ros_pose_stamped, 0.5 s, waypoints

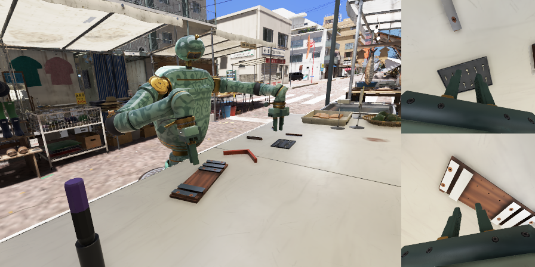R 503 -410 103, 21 0 -98, -85 50 -18, 30. L 552 245 82, 0 0 -100, 45 89 0, 29. Base. Camera 972 -898 374, -64 73 -25, 76 65 -5
right_pose: {position: {x: 0.5035, y: -0.4097, z: 0.1028}, orientation: {x: -0.498, y: 0.861, z: -0.052, w: 0.090}}
right_gripper: {position: 0.0301}
left_pose: {position: {x: 0.5516, y: 0.2446, z: 0.0822}, orientation: {x: -0.230, y: -0.973, z: -0.002, w: 0.000}}
left_gripper: {position: 0.0287}
base: {forward: 0.0000, left: 0.0000, turn_left: 0.000}

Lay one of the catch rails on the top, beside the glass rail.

right_pose: {position: {x: 0.5034, y: -0.4098, z: 0.1028}, orientation: {x: -0.498, y: 0.861, z: -0.052, w: 0.089}}
left_pose: {position: {x: 0.5696, y: 0.3481, z: 0.0686}, orientation: {x: -0.053, y: -0.999, z: -0.005, w: 0.000}}
